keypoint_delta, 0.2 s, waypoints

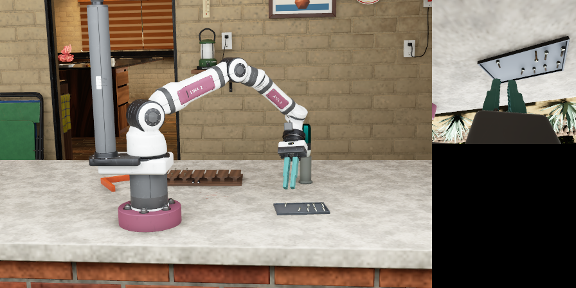R 205 425 1622, -17 76 -63, 91 -12 -39, 10. Camera 487, 0 18 98, 100 2 0

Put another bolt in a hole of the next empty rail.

R527514480487489492488494494
